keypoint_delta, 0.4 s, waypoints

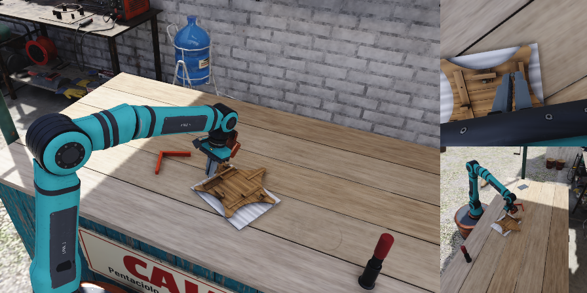R -20 881 992, -19 97 -17, -70 -1 71, 6. Base. Camera 1732, 1 61 79, 100 -2 0

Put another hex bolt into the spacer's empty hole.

R564538489470485474478486465 B500500500
